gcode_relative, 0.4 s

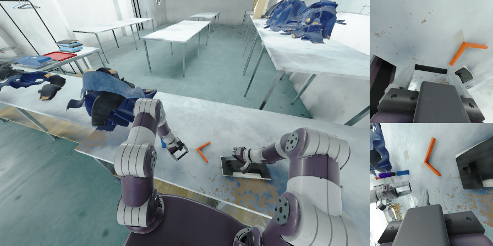R 451 -96 181, 21 65 -73, 5 -75 -66, 16. L 415 176 112, 3 -43 -90, 77 -57 29, 81. Base. Camera 20 25 840, 67 22 -71, 31 -95 0

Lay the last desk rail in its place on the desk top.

T1 G91 G1 X4.1 Y17.5 Z-4.9 A2.8 B-1.2 C-1.1 S16.3
T2 G91 G1 X17.3 Y-90.7 Z21.4 A-7.7 B5.5 C9.1 S70.8
